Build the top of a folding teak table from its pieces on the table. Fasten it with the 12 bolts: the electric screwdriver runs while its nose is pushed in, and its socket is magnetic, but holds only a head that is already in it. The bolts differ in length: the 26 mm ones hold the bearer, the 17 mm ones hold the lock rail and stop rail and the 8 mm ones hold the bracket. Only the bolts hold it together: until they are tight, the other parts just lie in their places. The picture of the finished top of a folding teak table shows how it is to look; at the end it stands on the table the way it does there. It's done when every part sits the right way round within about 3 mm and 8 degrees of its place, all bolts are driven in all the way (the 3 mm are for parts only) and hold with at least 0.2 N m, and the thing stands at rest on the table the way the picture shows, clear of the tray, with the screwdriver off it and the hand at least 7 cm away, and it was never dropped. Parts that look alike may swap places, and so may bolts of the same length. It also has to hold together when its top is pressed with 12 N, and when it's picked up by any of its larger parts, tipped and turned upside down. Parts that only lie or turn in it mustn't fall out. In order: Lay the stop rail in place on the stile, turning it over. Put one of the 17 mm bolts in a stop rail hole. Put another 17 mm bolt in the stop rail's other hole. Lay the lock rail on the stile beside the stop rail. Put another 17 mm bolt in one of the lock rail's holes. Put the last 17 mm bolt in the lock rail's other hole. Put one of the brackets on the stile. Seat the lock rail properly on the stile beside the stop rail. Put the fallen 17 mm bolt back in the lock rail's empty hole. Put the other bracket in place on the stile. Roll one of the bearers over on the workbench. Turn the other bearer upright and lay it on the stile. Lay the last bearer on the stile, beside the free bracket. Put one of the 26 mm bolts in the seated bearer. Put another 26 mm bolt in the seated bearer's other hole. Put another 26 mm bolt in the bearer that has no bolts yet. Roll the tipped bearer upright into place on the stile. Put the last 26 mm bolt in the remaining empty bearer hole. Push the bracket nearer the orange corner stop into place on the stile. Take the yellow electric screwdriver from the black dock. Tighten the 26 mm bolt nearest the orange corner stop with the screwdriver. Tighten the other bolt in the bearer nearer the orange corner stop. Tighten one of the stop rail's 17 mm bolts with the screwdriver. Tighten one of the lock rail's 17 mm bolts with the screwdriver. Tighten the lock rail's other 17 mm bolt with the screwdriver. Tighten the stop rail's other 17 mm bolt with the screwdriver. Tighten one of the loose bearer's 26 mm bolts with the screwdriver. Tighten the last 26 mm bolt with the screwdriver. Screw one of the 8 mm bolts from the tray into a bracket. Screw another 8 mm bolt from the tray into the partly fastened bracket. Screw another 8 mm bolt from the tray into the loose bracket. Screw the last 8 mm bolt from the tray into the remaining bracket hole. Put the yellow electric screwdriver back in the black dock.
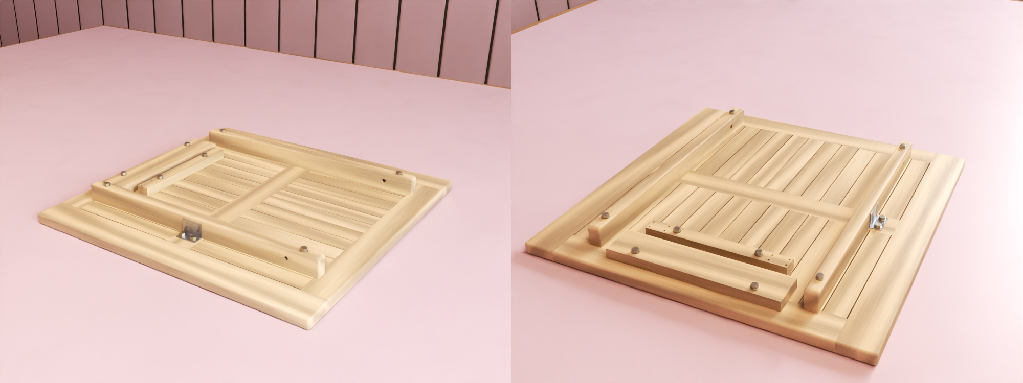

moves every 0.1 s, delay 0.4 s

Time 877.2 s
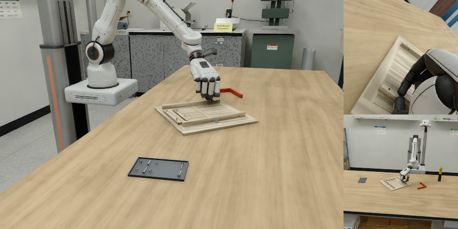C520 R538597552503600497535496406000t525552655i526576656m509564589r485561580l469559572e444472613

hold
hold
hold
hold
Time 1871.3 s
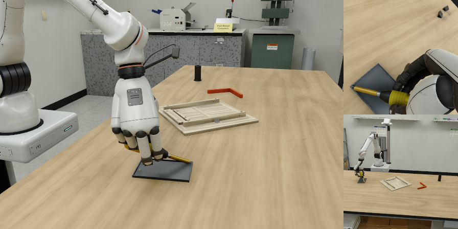C520 R483586418508592537509537407025t521543676i533590678m508589678r486561579l468560572e390469469

hold
hold
hold
hold
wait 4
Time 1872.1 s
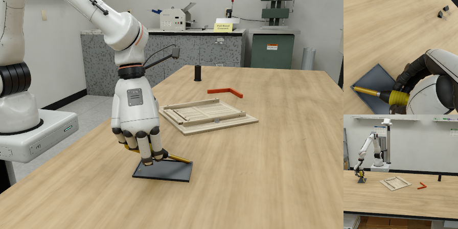C520 R483586418508592538509537407025t521543676i533590678m508589678r486561579l468560572e390469469

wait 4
R501501502
R501502503501501499500
R501502503501502498500
R500502503501503498500
R500503504501503499500
R501503504500502499500
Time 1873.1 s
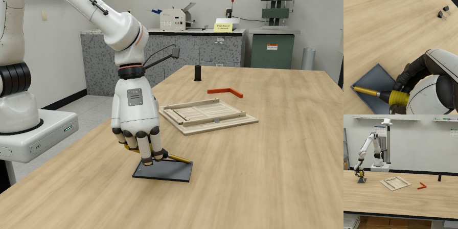C520 R483586418508592537509537407025t521543676i533590678m508589678r486561579l468560572e390469469

R501502504500502498500
R500502503501503498500
R501502503
hold
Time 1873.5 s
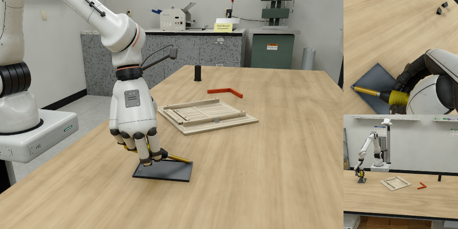C520 R483587419511592538507538408025t521543676i533590678m508589678r486561579l468560572e389468470

hold
hold
R502501501
hold
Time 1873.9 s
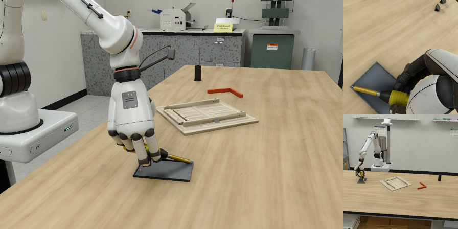C520 R483587419514591539505538408025t521543676i533590678m508589678r486561579l468560572e388468470

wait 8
Rt506524493
hold
hold
hold
hold
hold
hold
R503499502500500501500
R504498503499501503500
R504497503499501503500
R504498503499501503500
R504498503499501503500
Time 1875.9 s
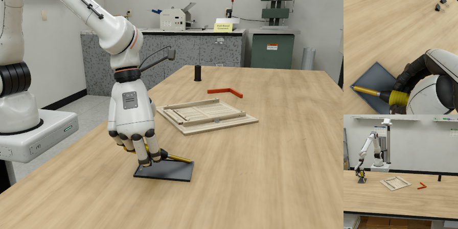C520 R483587420514591539505538408025t521543676i533590678m508589678r486561579l468560572e388468470

R504498503500501503500
R504498503500501503500
R504498503499501503500
Rt507524493
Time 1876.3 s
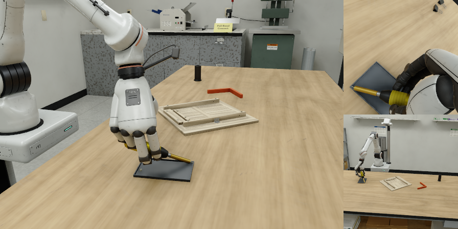C520 R483586420511592537502537407025t521543676i533590678m508589678r486561579l468560572e389468470

hold
hold
hold
hold
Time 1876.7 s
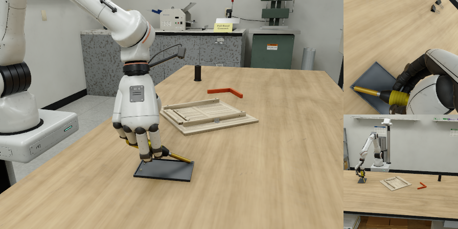C520 R484585421508593536498536407025t521543676i533590678m508589678r486561579l468560572e391469470

hold
hold
hold
hold
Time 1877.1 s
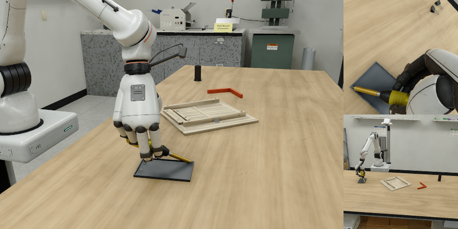C520 R484585421507593536498536407025t521543676i533590678m508589678r486561579l468560572e391469470

hold
hold
hold
hold
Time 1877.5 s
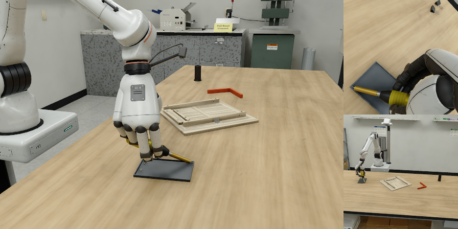C520 R484585421507593536498536407025t521543676i533590678m508589678r486561579l468560572e391469470

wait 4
R502501501
R502502500501499499500
R502503499501497499500
R502503498501497498500
R502503498500497498500
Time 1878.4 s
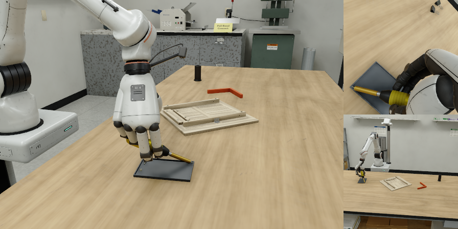C520 R484585421507593536498536407025t521543676i533590678m508589678r486561579l468560572e391469470

R502503498500497498500
R502503498501497498500
R502503498501497498500m500487495
R502503498500497498500
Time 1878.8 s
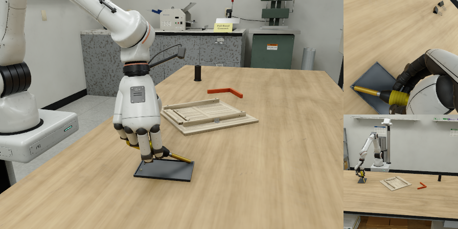C520 R484585420507593537501537407025t521543676i533590678m508589678r486561579l468560572e391469470

R502502500500498498500
R502502501
hold
hold
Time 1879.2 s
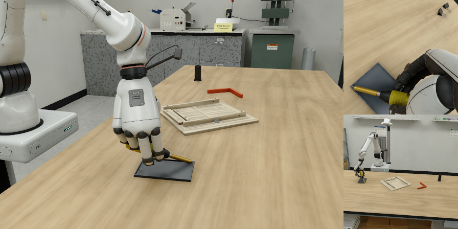C520 R484586418508592538508538408025t521543676i533590678m508589678r486561579l468560572e391469469

hold
hold
hold
hold
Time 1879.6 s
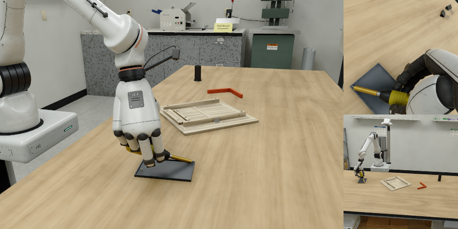C520 R484587418509592539510538408025t521543676i533590678m509589678r486561579l468560572e390469469

hold
hold
hold
hold
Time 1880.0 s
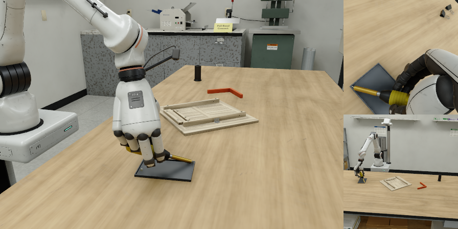C520 R484587418509592539510538408025t521543676i533590678m509589678r486561579l468560572e390469469

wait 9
R502500503500501500500
R502500503500502501500
R502501504500502501500
R502501504500502500500m499487494
R501501504500503500500
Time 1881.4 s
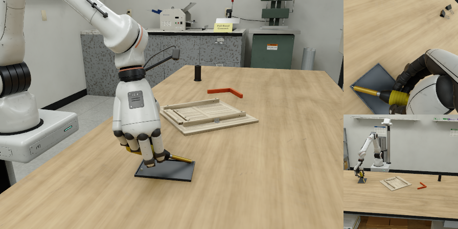C520 R484587418509592539510538408025t521543676i533590678m509589678r486561579l468560572e390469469

R501501504
R502501504500502500500
R502500504500502500500
hold
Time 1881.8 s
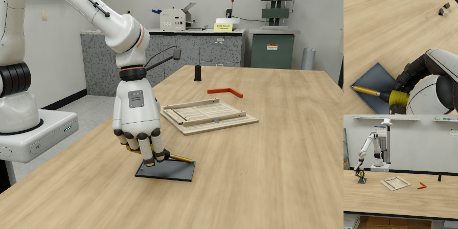C520 R484587419510592538507538408025t521543676i533590678m509589678r486561579l468560572e390469469

R502501502
hold
hold
hold
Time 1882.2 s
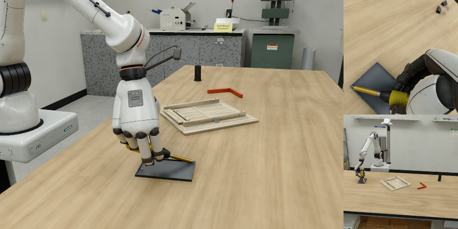C520 R484587420511592538504538407025t521543676i533590678m508589678r486561579l468560572e390469470

hold
hold
hold
hold
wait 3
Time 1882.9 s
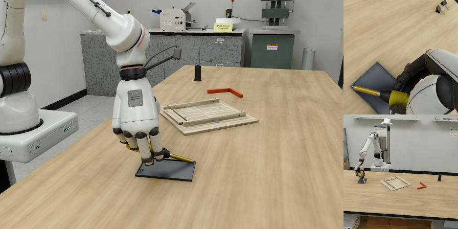C520 R484587420511592538504538407025t521543676i533590677m508589678r486561579l468560572e390469470

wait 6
Rt503524493m500488496
R501500501
R498499501
R496498500m500488495
R496497500
R495495500
R493493499
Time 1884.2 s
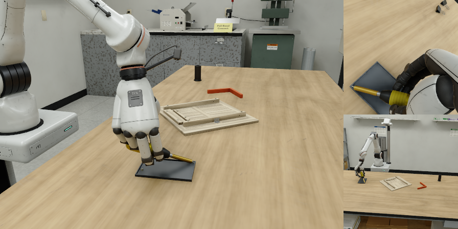C520 R484587420511592538504538407025t520543676i533590678m508589678r486561579l468560572e390469470

R492489498
R492486498
R494488499
hold
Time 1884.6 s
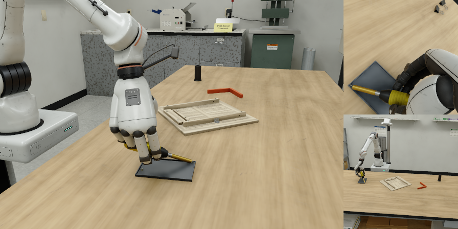C520 R483586420511592538504538407025t521544676i534591678m509589678r486561579l468560572e388468471

hold
hold
hold
hold
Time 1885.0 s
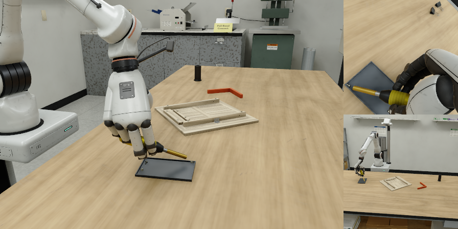C520 R480581419511592538504538407025t521544676i534591678m509589678r486561579l468560572e385467472

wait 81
R500499499
R503500497499497501500
R505501494499494501500
R507502493499493501500
R506502494499493501500
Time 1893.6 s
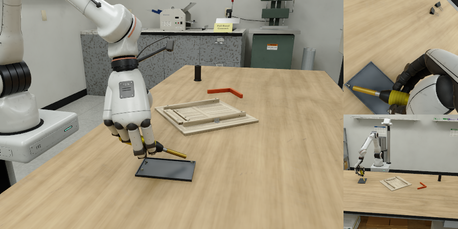C520 R480581419511592538504538407025t521544676i534591678m509589678r486561579l468560572e385467472

R505502496499495501500
R502503498
R501503500
R500502501
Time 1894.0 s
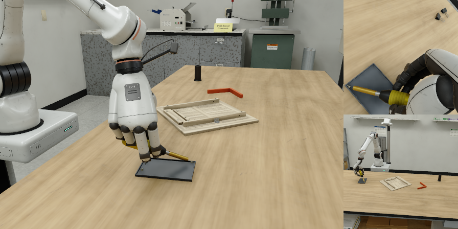C520 R482583417506593538511537408025t521544676i534591678m509589678r486561579l468560572e388468470

hold
R499500500
R499500500
hold
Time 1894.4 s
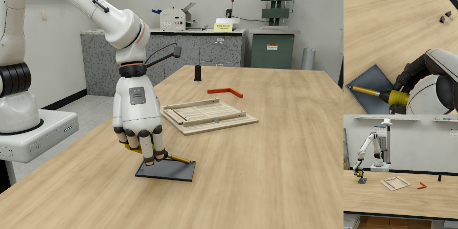C520 R484585416504593537514536408025t521544676i534591678m509589678r486561579l468560572e390469469

hold
hold
hold
hold
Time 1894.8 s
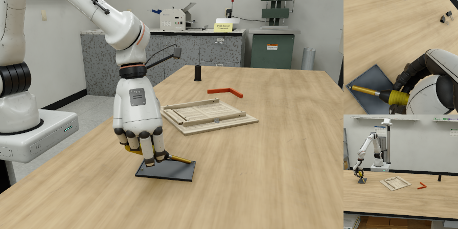C520 R484585416504593537514536408025t521544676i534591678m509590678r486561579l468560572e391469468

hold
hold
hold
hold
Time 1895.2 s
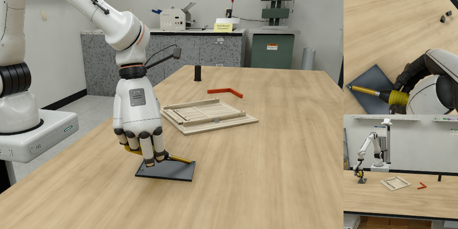C520 R484585416504593537514536408025t521544676i534591678m509590678r486561579l468560572e391469468

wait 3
R499498501
R498498502499502500500
R498498504499503500500
R498498504500503501500
R498498503500503501500
R498498503500503500500
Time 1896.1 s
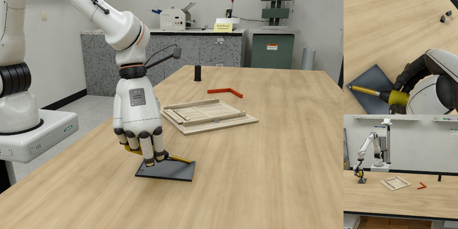C520 R484585416504593537513536408025t521544676i534591678m509589678r486561579l468560572e390469468

R498498503500503500500
R499498503
R499498503500502500500
R500498503500502500500
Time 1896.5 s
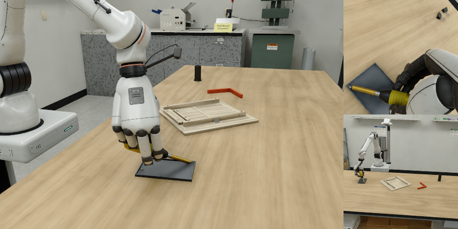C520 R483585418506593536508536407025t521544676i534591678m509590678r486561579l468560572e390469469

hold
R501499501
R501499500
R501499501
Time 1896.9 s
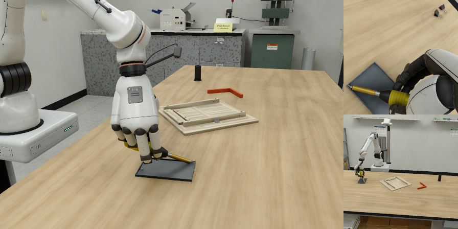C520 R483585419507593536505536407025t521544676i534591678m509589678r486561579l468560572e389468470

hold
hold
R499498500
hold
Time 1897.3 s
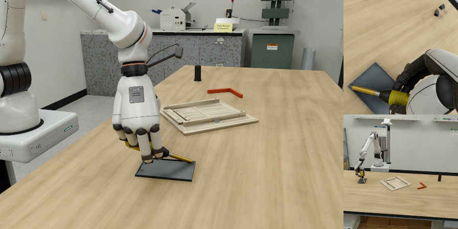C520 R484585419507593536505536407025t521544676i534591678m509590678r486561579l468560572e390469470

hold
hold
hold
hold
hold
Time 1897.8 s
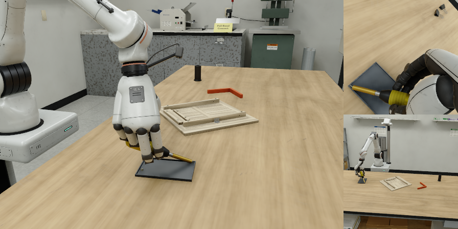C520 R484585419507593536505536407025t521544676i534591678m509589678r486561579l468560572e390469470

hold
hold
hold
hold
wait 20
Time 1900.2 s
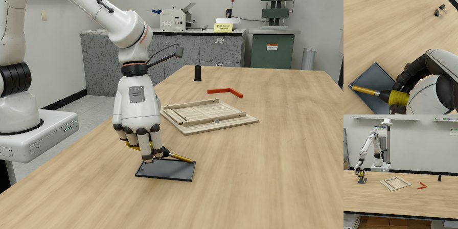C520 R484585419507593536505536407025t521544676i534591678m509589678r486561579l468560572e390469470

hold
hold
hold
hold
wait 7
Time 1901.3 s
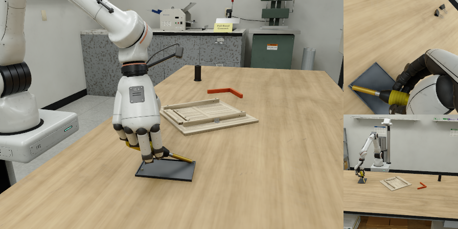C520 R484585419507593536505536407025t521544676i534591678m509589678r486561579l468560572e390469470

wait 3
R498499500
R498499499
R499499499
R500499500
hold
hold
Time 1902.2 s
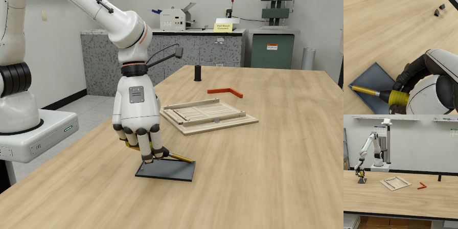C520 R484585419507593536505536407025t521544676i534591678m509589678r486561579l468560572e390469470

hold
hold
hold
hold
hold
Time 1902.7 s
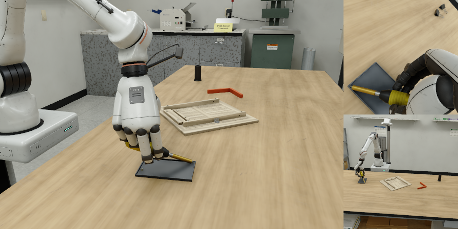C520 R484585419507593536505536407025t521544676i534591678m509590678r486561579l468560572e390469470

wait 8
R500499500
R502499501
R502500501
R502500501
R502500501
R502500502
R502501502
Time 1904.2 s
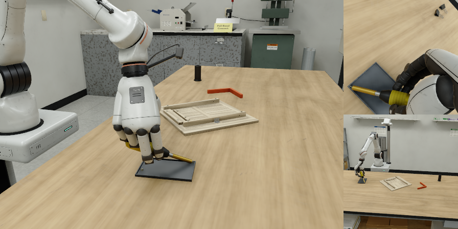C520 R484585419507593536505536407025t521544676i533591678m509590678r486561579l468560572e390469470

hold
R502501501
hold
R502501502500501500500
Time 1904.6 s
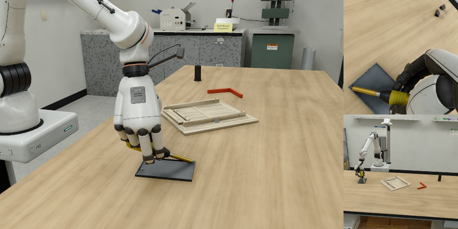C520 R485586419507593536505536407025t520544676i533590678m509590678r486561579l468560572e391469470

R501502503500502499500
R501502504501502499500t505524493
R501502504501502499500
R501502504501502499500
